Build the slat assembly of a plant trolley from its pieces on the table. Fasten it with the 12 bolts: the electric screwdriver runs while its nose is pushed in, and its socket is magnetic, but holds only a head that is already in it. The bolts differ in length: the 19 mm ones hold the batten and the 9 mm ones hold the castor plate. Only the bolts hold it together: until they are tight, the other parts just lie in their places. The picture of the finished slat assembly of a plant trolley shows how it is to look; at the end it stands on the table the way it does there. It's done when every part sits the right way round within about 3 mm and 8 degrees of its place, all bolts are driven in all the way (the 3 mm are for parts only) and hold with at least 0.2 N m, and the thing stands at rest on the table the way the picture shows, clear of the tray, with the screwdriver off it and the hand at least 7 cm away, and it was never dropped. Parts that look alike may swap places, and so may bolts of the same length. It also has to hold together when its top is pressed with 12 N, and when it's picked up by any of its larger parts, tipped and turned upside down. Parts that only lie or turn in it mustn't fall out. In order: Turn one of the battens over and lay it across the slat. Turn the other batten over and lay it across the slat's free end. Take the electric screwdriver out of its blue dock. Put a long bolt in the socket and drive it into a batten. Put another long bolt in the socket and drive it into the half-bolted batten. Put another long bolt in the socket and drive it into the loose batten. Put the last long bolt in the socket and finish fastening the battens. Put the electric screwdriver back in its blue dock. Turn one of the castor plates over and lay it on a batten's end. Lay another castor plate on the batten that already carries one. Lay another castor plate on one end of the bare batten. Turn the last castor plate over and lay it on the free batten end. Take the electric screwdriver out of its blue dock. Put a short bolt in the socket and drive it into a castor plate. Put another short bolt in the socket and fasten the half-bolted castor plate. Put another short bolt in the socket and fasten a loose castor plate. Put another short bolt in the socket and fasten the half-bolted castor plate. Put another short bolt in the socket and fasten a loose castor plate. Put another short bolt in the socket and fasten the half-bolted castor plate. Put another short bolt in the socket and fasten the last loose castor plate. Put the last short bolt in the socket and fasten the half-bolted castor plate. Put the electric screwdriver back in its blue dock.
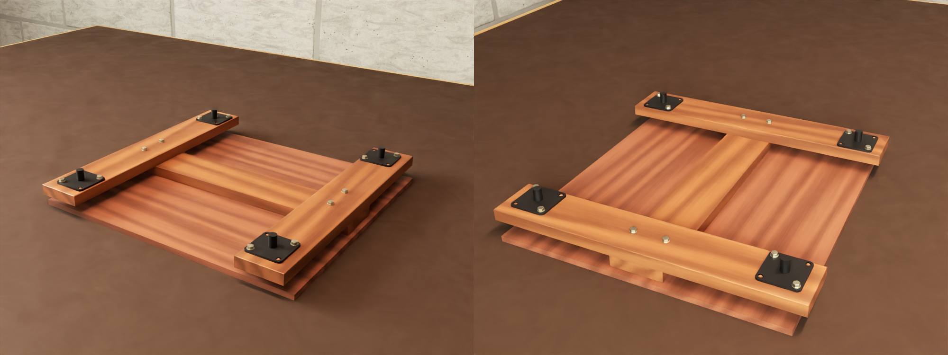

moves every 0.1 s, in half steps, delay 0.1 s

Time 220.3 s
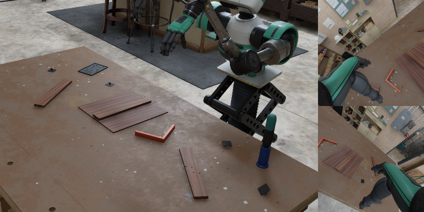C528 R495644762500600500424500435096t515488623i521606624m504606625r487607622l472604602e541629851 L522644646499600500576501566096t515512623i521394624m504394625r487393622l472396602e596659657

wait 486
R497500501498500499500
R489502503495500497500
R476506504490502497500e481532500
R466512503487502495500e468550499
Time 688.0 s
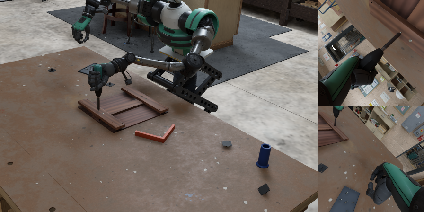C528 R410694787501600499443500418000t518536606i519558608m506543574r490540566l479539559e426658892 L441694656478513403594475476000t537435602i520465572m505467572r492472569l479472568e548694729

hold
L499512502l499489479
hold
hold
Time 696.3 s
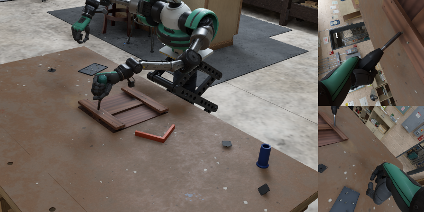C528 R410694787502600500443501418000t518536606i519558608m506543574r490540566l479539559e426658892 L446701643474546415596500471000t537435602i520465572m506467572r491472569l479472568e544689729

hold
hold
Lt497495497
L502496501
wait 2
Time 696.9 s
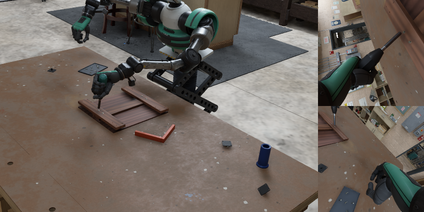C528 R410694787502600500443500418000t518536606i519558608m506543574r490540566l479539559e426658892 L446700643474546415596501470000t537435601i520465572m506467572r491472569l479472568e544688728

hold
Lr499486480
hold
hold
hold
hold
Lt497495498
hold
Ll499489479
hold
hold
hold
hold
hold
hold
Lm500491484
Lt497494496
hold
Lr498487480
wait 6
Lt498495497
hold
L502484501
L503464499
L515444502500496500500i501493481
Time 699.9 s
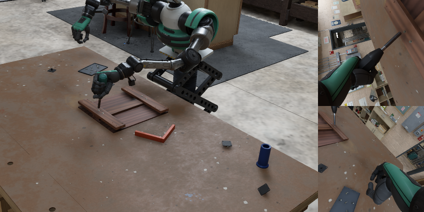C528 R410694787502600500443501418000t518536606i519558608m506543574r490540566l479539559e426658892 L446700643474547416596500470000t537435601i520465572m506467572r491472569l479473568e544688728

L535432507498488496500
L560434508493480491500
L581446509490474489500
L593460509488470488500
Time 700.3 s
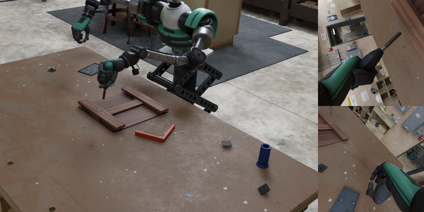C528 R410694787502600500443501418000t518536606i519558608m506543574r490540566l479539559e426658892 L455686644484544411598496480000t537435601i519465572m506466572r491472569l479473568e550686726

L595464505488468488500
L594464503489468487500t497495498m499491483
L596462504489468487500
L597460502489466487500
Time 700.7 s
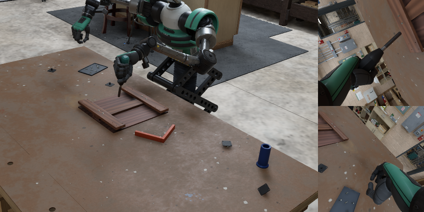C528 R410694787502600500443501418000t518536606i519558608m506543574r490540566l479539559e426658892 L475679645507535407599487502000t537435602i519465572m505467572r491472569l479473568e564687724

L595462501489466487500
L592464502489468487500e543482498
L591466503487468487500
L588466504488468488500
